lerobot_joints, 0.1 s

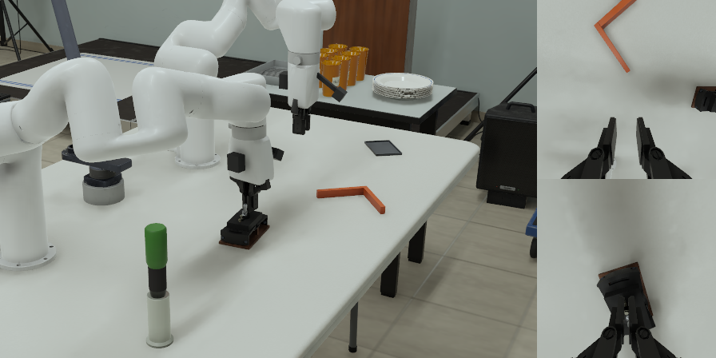R joints 155 -63 -95 119 -70 73 11, 403 16 79, 3 0 -100, 98 -19 3, 5. L joints 91 -61 -64 139 -53 84 62, 404 267 189, 0 0 -100, 12 -99 0, 26. Camera 1199 -1410 786, -43 82 -37, 88 47 2
{"right_j1.pos": 155.0, "right_j2.pos": -62.6, "right_j3.pos": -95.2, "right_j4.pos": 119.1, "right_j5.pos": -69.7, "right_j6.pos": 73.2, "right_j7.pos": 11.0, "right_grip.pos": 6, "left_j1.pos": 90.8, "left_j2.pos": -61.5, "left_j3.pos": -64.0, "left_j4.pos": 139.5, "left_j5.pos": -52.7, "left_j6.pos": 83.6, "left_j7.pos": 61.8, "left_grip.pos": 29}

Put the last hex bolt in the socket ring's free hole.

{"right_j1.pos": 155.0, "right_j2.pos": -62.6, "right_j3.pos": -95.2, "right_j4.pos": 119.1, "right_j5.pos": -69.7, "right_j6.pos": 73.2, "right_j7.pos": 11.0, "right_grip.pos": 21, "left_j1.pos": 90.8, "left_j2.pos": -61.5, "left_j3.pos": -64.0, "left_j4.pos": 139.5, "left_j5.pos": -52.7, "left_j6.pos": 83.6, "left_j7.pos": 61.8, "left_grip.pos": 29}
